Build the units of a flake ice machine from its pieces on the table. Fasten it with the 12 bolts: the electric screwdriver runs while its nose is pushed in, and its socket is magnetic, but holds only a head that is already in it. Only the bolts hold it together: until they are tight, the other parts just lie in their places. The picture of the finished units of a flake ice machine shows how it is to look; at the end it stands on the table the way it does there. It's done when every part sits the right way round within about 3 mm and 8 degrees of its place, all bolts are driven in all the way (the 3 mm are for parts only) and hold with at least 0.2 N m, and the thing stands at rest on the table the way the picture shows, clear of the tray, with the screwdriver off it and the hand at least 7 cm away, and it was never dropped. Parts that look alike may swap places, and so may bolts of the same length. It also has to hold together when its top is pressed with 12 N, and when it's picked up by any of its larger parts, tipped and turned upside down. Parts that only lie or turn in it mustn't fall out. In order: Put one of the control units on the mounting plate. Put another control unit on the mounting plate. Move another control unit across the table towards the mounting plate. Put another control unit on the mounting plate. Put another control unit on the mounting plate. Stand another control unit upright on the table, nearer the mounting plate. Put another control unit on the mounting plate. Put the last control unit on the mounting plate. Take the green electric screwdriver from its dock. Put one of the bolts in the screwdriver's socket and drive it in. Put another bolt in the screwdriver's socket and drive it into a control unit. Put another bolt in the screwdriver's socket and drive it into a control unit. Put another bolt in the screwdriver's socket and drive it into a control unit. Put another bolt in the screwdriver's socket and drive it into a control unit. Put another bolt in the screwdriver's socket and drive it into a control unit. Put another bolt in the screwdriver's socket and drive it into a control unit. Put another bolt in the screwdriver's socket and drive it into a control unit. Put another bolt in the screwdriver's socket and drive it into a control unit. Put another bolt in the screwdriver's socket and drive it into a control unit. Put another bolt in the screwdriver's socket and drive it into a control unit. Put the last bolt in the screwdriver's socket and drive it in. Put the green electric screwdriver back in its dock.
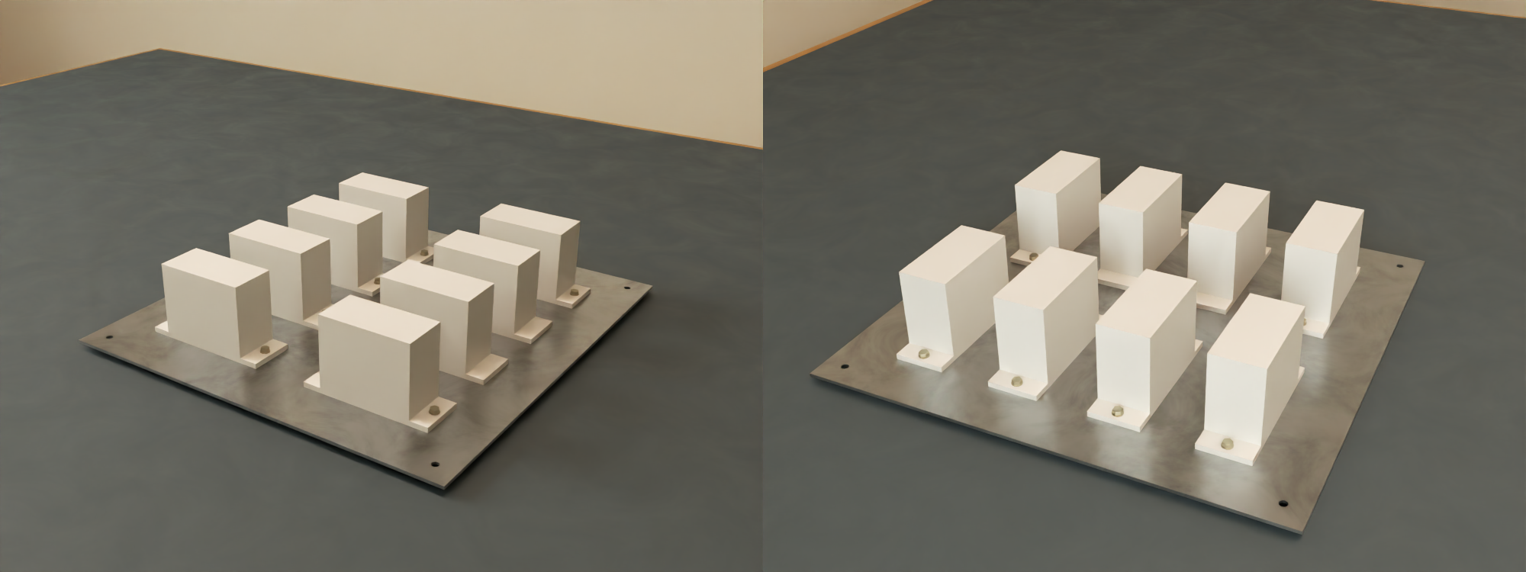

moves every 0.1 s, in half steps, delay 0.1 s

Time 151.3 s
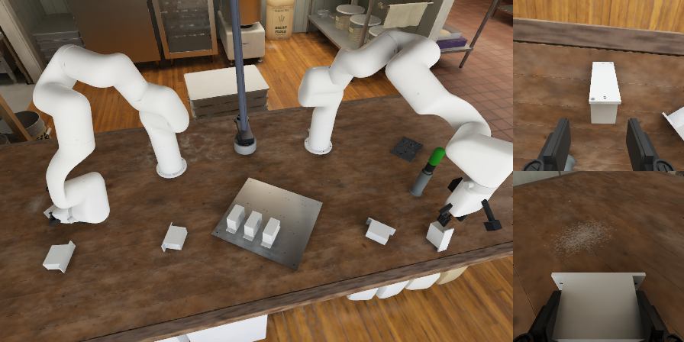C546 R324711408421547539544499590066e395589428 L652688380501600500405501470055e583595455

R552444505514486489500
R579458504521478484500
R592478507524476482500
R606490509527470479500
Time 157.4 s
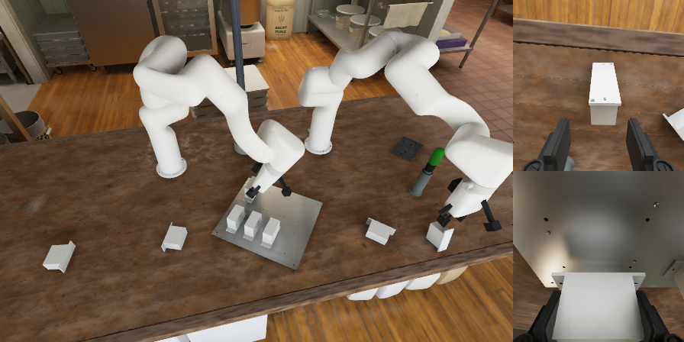C546 R498703425457588519458500409066e440588439 L652690380501600500405501470055e583595454

R501518502 L494554499
R500514500 L496554501500502500500
R500510500 L497548502
R501508502 L500534500
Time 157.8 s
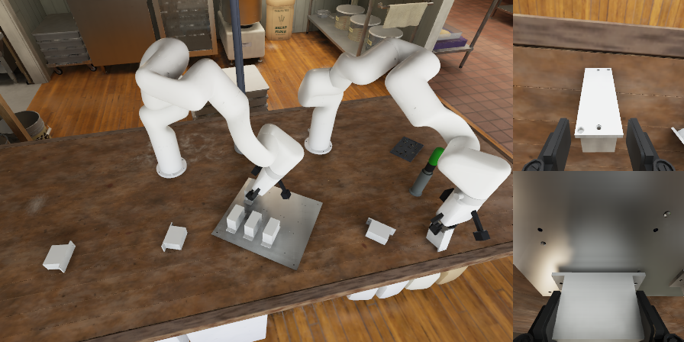C546 R498707425457588520458500409066e441589437 L651701380499600500404499471055e584598451

R500508503 L499526498
R500506500 L500516500
hold
hold
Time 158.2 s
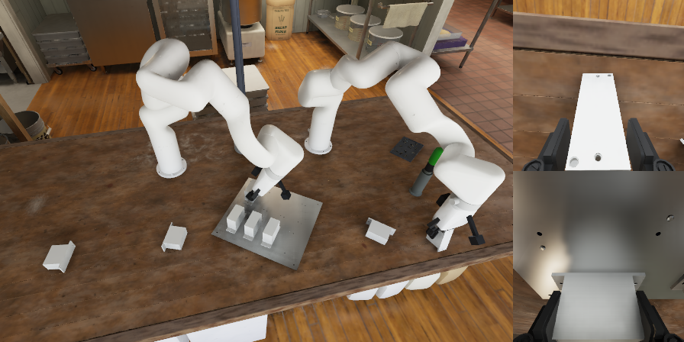C546 R498708425457588520458500409066e442590437 L651705379499600500404499471055e584600449

L500500500500500500460
L500500500500500500460
L500500500500500500460
L500500500500500500460
L500500500500500500460
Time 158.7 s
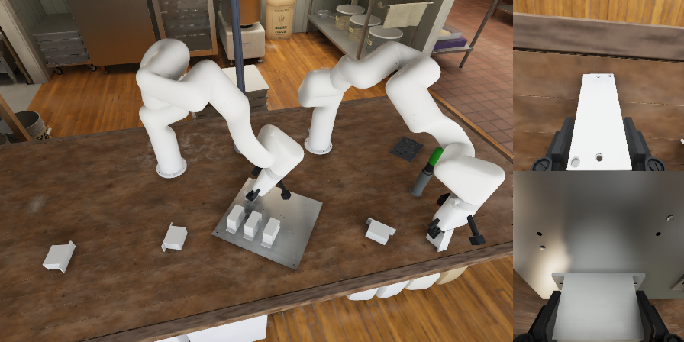C546 R498708425457588520458500409066e442590437 L651705379499600500404499471042e584600449

hold
hold
hold
hold
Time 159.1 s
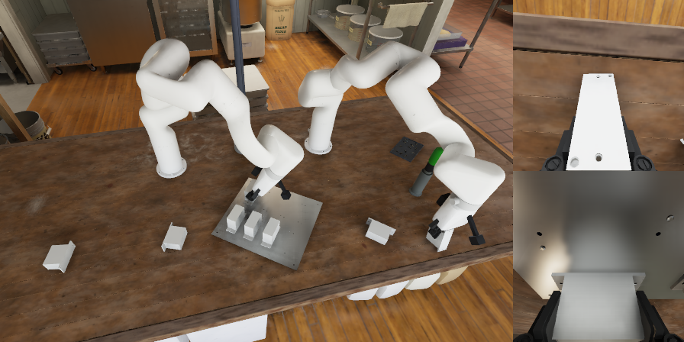C546 R498708425457588520458500409066e442590437 L651705379499600500404499471033e584600449

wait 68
R500504500500498500516
hold
hold
hold
hold
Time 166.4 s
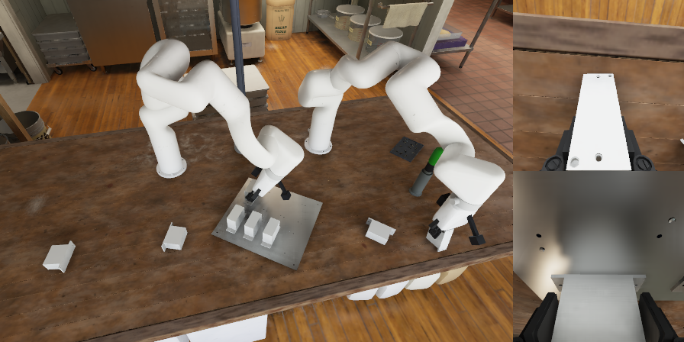C546 R498708425457588519458500409079e442590437 L651705379499600500404499471033e584600449

hold
R498490501 L498490501
R497470500 L497468500
R498444497499502498507 L484448495500496500500
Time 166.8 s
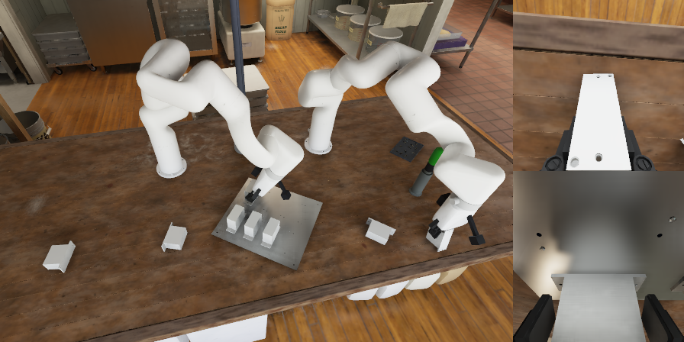C546 R498707425457588519459500409082e442589437 L651705380499600500404499471033e584600449

R498418494498506497500 L455440494500488500500
R496420488497518492500 L426454499500482500500
R489450476493534485500 L410476501500478500500e452468532
R479482466488546481500 L401490503502476499500
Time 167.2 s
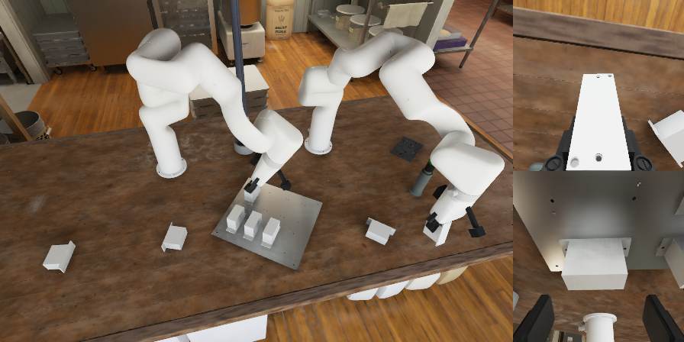C546 R498692424462590520453499412087e434584444 L642694379499600499407499463033e579593455

R479498463483550478500 L392496505503476500500
R480502465481550479500 L398494506500478500500
R478504459479552483500 L395496511500478500500
R478504459478550484500 L390496512500478500500
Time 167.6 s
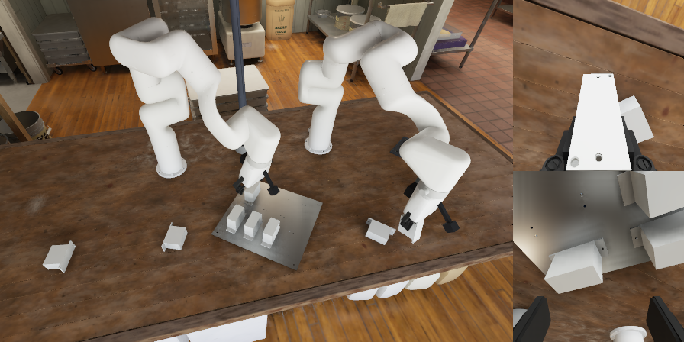C546 R493690416483597519425500434089e425578454 L620693380500600500415500447033e570587463

R476504463476550486500 L393494512500478500500
R473504462473552488500 L395494518501478502500
R472506464473550491500 L393494522501478502500
R470504465472548494500 L401496529500478500500
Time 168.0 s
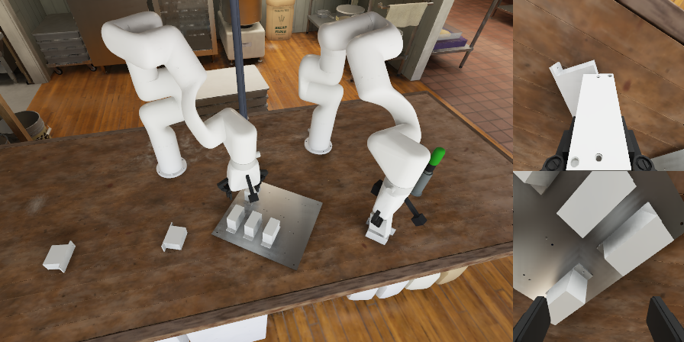C546 R488691407498600505405499468089e419577462 L596692383500600500425500433033e566583473

R465502461471550495500 L400496534498480501500
R465502461470550498500 L412506530500484500500
R467502465472548504500 L442528523501486502500
R466502466472548506500 L465542514
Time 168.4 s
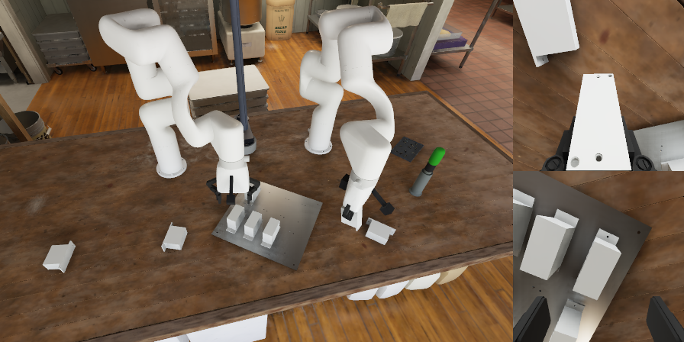C546 R481692399499599484400500506089e416576468 L575692389500600499436499423033e566579482

R466502466471548508500 L486542505
R461504469473550511500 L496530501500498500500
R460502471474550512500
R460500471475550514500 L500502497
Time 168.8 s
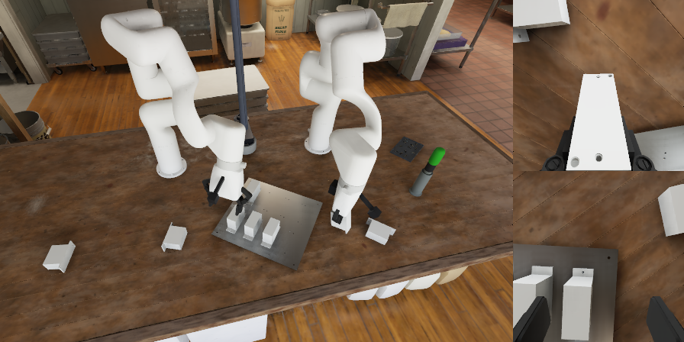C546 R473693392484593467409499542089e418576468 L570700391499600500439500421033e563581478

R458500472478550517500
R458498472479550522500 L500500500
R459498473480550523500
R459500476483550523500
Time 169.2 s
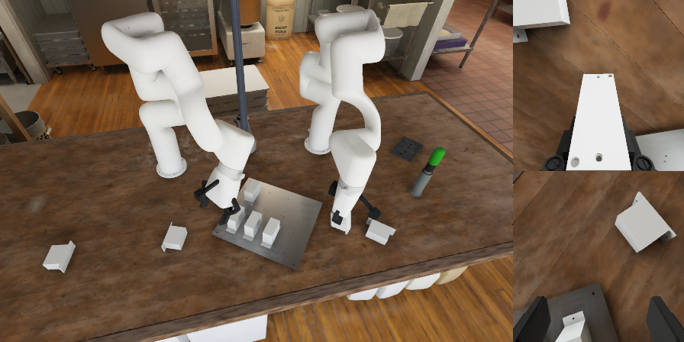C546 R464693386460584463431500573089e420577459 L570700391499600500440499420033e563581478

R456502479485552527500
R455502482489552529500
R458500485492550529500
R456500486493552531500
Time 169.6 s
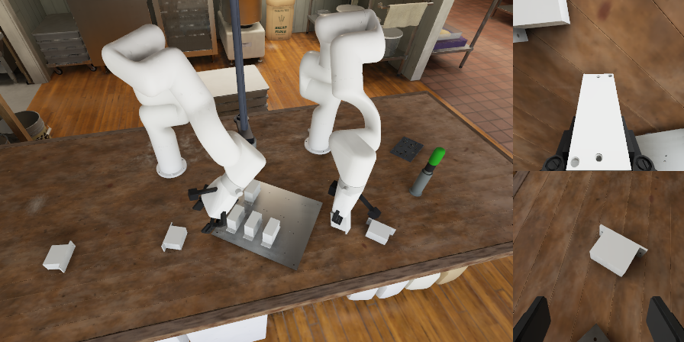C546 R455693381435571474463500593089e425582441 L570700391499600500440499420033e563581478

R457502487496550531500
R463504488498544527500
R467506490501540524500
R477512493502530519500
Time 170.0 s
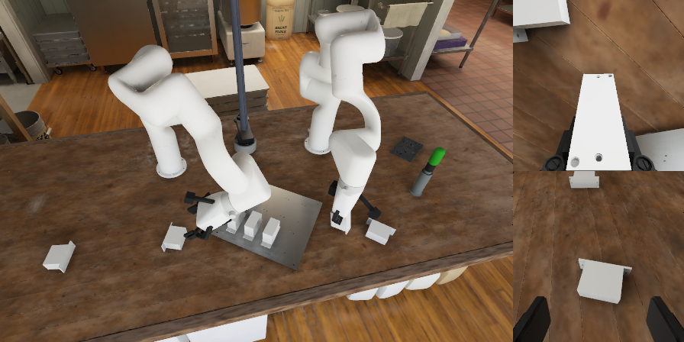C546 R446693378417555499499500600089e431591426 L570700391499600500440499420033e563581478

R485520497501518512500
R493522498502510506500
R497512500
hold
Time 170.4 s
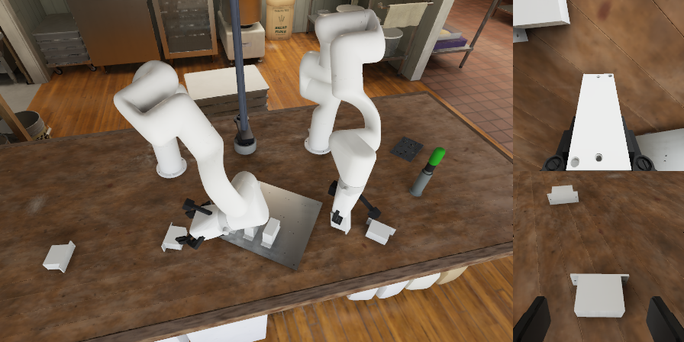C546 R442697376413547513515500599089e434599418 L570700391499600500440499420033e563581478

hold
hold
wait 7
L500506500
L499514498
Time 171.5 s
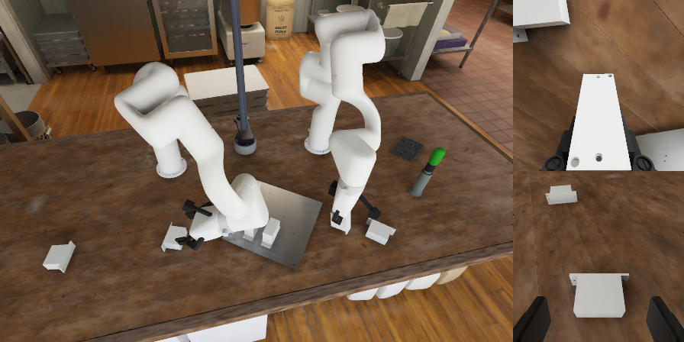C546 R442697377413547513515500599089e435599418 L570700391499600500440499420033e563581478

L500518500
L499514498
L500510500
L499508498e488504494
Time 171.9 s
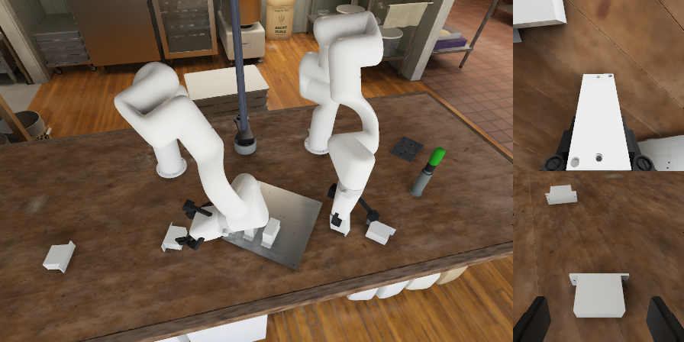C546 R442697377413547513515500599089e435599418 L570704391499600500440500420033e561582476

L500506500
L498506501
hold
hold
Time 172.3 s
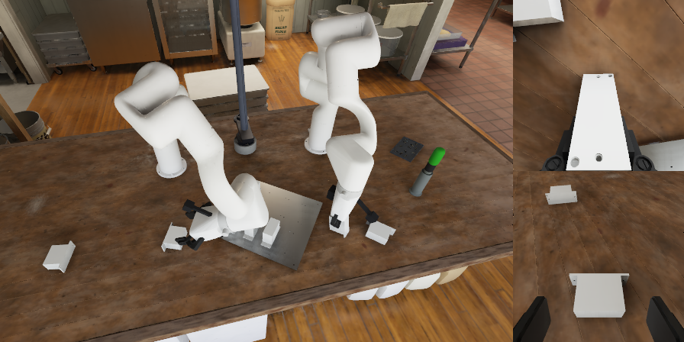C546 R442697377413547513515500599089e435599418 L570705391499600500440499420033e560583475

hold
hold
hold
hold
L500502500500500500500
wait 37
R494510499
R486522501
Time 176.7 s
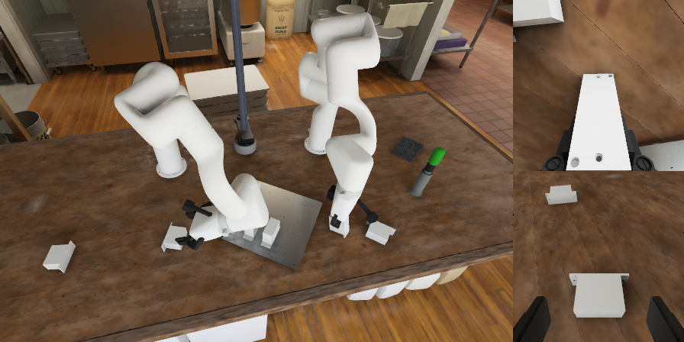C546 R442697377413547513515500599089e435599418 L570705391500600500440500420033e559583475

R476536506
R474546505e492514483
R474546505
R476540506
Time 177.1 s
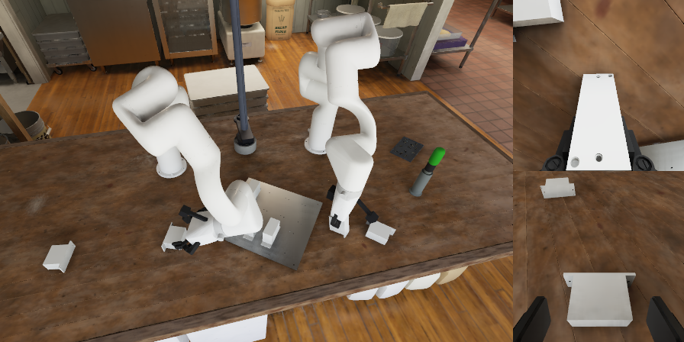C546 R437706377413547514515500599089e434601416 L570705391500600500440500420033e559583475

R482530503
R486522501
R492512503
R498504501
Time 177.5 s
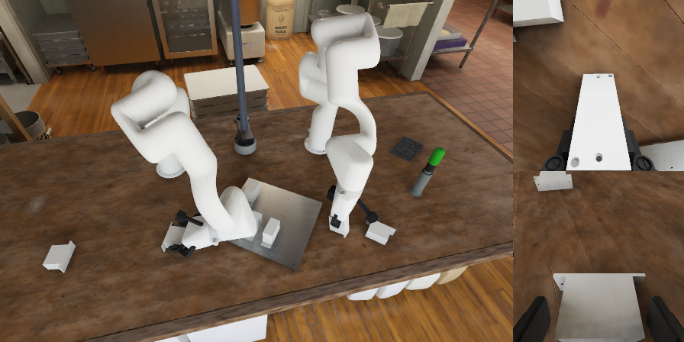C546 R433712378413547514515499599089e433603413 L570705391500600500440500420033e559583475

hold
R500500500500500500460
R500500500500500500460
R500500500500500500460
R500500500500500500460
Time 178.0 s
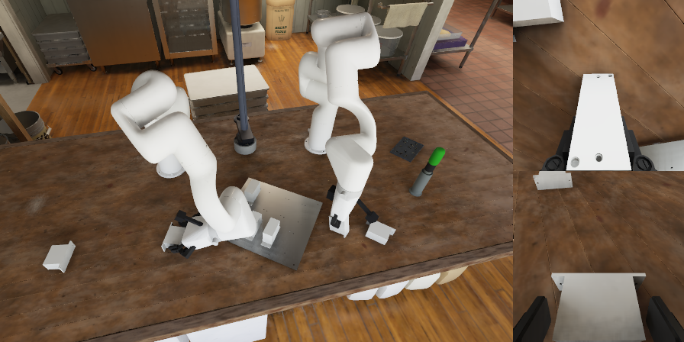C546 R433712378413547513515500599086e433603413 L570705391500600500440500420033e559583475

R500500500500500500460
R500500500500500500460
R500500500500500500490
R500500500500500500490
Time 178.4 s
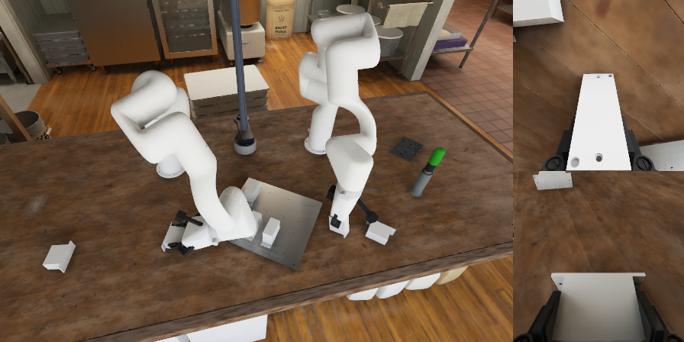C546 R433712378413547513515500599066e433603413 L570705391500600500440500420033e559583475

R500500500500500500490
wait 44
L500502500500500500516
hold
hold
hold
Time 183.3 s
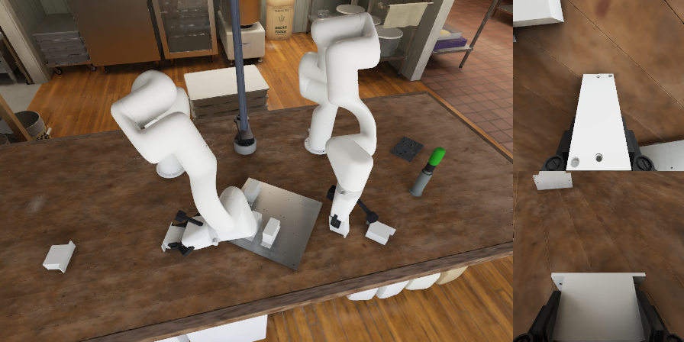C546 R433712378413547513515500599066e433603413 L570705391500600500440500420034e559583475

hold
hold
R500488500 L500490500
R500466500 L500472500
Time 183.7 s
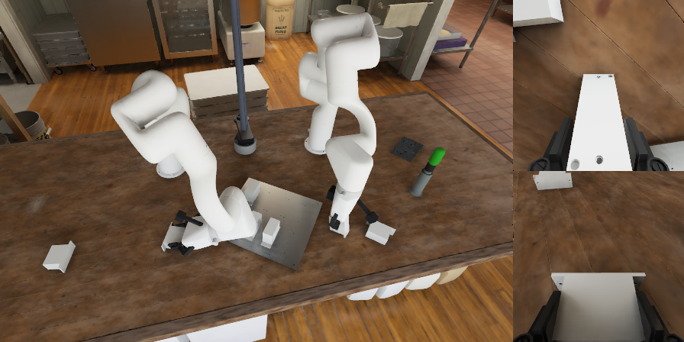C546 R433712378413547513515500599066e433603413 L570706391500600500440500420049e559583475

R508442501499492498500 L500452500
R522424508500480497500 L499434498
R537418515500466497500 L499422508501500504506
R548422519501454494500 L502416522502500509500
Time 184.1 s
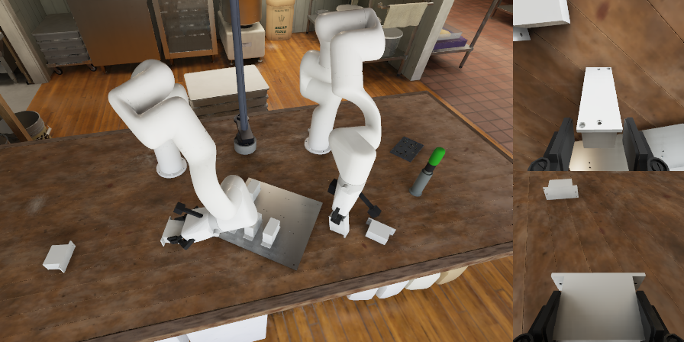C546 R435701379413548507508499600066e431596421 L570696391500600500440499420049e564580481

R550432522501448494500 L506424544504500512500
R553432520499444493500 L508434559503502513500
R556436520503444490500 L511440567502502509500
R554444521505446491500 L507446565501502502500
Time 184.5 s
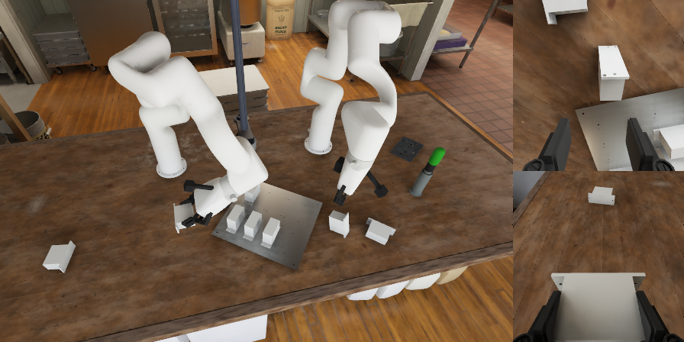C546 R446685383419552474470500595066e428583441 L571679399492600500439495421055e578577497

R554458524507446489500 L505450559499500496500
R555474526509446485500 L505458549500500490500
R552488525513448485500 L505466539501500489500
R552494525516450485500 L505476529501498489500
